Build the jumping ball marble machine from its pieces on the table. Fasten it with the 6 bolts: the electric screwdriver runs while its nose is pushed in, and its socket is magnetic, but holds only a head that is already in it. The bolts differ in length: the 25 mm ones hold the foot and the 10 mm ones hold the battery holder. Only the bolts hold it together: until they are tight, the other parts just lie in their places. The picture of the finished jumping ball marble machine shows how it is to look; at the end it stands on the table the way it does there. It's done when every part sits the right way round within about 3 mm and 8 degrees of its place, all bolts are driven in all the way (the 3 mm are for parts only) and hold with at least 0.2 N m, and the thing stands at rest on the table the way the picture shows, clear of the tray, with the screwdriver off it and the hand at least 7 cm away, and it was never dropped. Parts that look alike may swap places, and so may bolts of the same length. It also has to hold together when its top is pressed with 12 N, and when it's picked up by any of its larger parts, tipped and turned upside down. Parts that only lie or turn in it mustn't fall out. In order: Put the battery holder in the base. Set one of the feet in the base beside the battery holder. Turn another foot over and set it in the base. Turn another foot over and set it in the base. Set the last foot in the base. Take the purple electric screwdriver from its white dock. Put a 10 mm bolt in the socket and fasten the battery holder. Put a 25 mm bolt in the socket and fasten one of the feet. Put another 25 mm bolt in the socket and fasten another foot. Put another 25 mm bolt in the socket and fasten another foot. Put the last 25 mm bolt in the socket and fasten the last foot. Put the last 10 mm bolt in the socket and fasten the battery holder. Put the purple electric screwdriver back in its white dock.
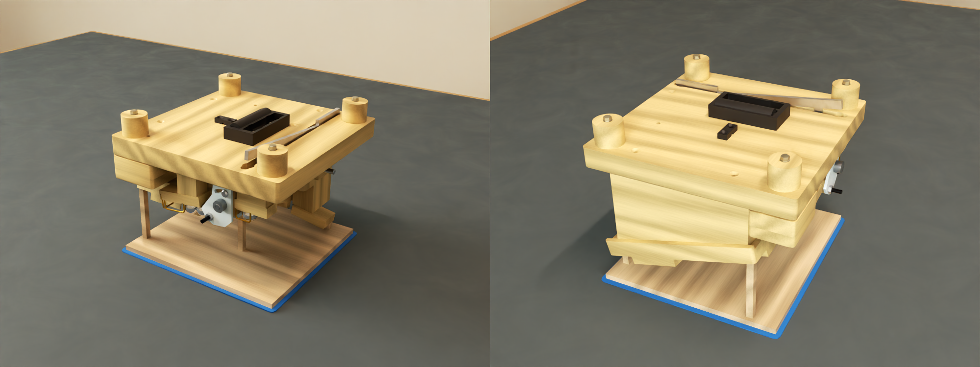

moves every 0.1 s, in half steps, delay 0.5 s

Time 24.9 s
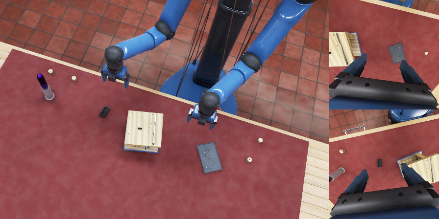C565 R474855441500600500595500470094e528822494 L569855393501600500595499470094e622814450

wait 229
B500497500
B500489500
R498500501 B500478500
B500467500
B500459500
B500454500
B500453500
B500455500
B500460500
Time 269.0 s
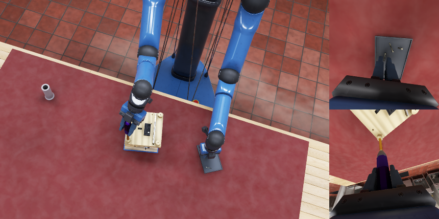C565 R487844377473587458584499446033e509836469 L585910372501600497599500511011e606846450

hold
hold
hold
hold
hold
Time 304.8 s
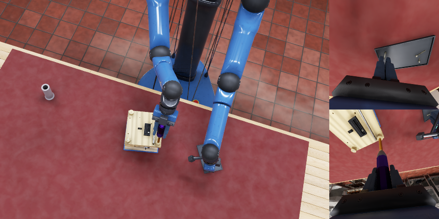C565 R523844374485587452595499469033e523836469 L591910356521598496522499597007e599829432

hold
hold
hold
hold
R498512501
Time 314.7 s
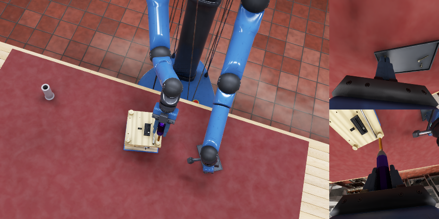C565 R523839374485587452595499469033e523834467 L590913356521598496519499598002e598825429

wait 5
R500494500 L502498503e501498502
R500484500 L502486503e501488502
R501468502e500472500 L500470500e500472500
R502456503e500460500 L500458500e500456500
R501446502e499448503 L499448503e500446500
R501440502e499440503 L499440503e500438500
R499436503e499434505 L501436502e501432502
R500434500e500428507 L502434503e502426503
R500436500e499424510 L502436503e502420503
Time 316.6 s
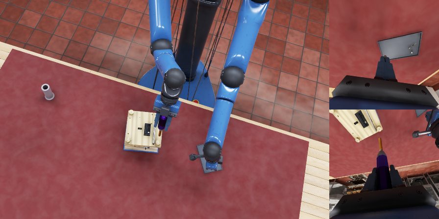C565 R523819374485587452595499469033e523816465 L590894356522598499519497598002e598809429

Le501480506
hold
R501498502
hold
hold
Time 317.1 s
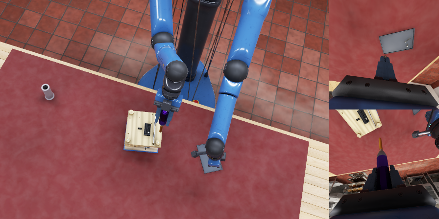C565 R523807374485587452595499469033e523804466 L590882356522598499519497598002e598796429

hold
hold
hold
hold
hold
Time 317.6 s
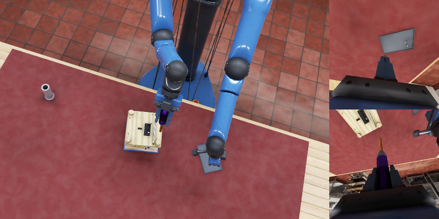C565 R523808374485587452595499469033e523802467 L590882356521598497519499598002e598794429

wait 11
L499500503499498503500
L498502508497496511500
R506496503500496500500 L494506517497492523500
R516496507500492500500 L489510529496486537500
R531502510500484500500 L484514537493482548500
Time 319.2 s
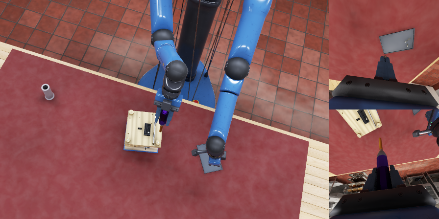C565 R523808374485587452595499469033e523802467 L590882356521598497519499598002e598794429

R547516514500474500500 L479516544491482556500
R562534520500468500500 L475514549492480558500
R570550522500464500500 L475512549492478558500
R573562522500462500500 L474512547492480558500
R570566522500462500500 L473512546490480559500
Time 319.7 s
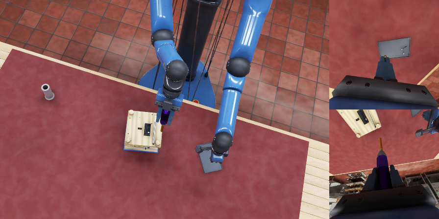C565 R525808375488587452596499474033e523803467 L588884361500600495510505599002e604805438

R570566522500462500500 L473510546490478559500
R569568523500462500500 L474508547493480560500
R566566522499462498500 L474508547492480558500
R558560520499466498500 L472506544492480558500
R549552518500472500500 L470504540492482551500
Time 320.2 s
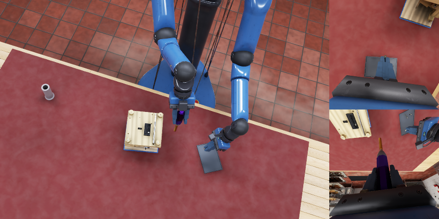C565 R543821380503587451600500506033e527809475 L581888374450585482486512598002e615821461

R540544514500482500500 L472504535494484541500
R528532509500492500500 L472502528495488528500
R517518506500496500500 L472500516499494514500
R507508505 L475498505
L484498500
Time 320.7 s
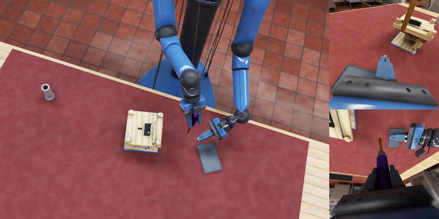C565 R561840385520587454592500540033e528815484 L573890386419545464461505592002e619827478

L493498500
L497498499
L500498500498500501500
hold
hold
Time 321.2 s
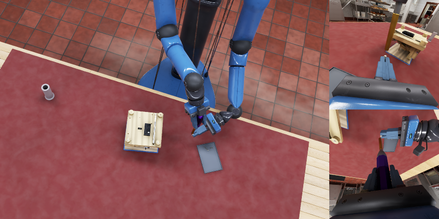C565 R567847387523587456589500546033e530816487 L566890391415530457454499589002e618828483

hold
hold
hold
hold
hold
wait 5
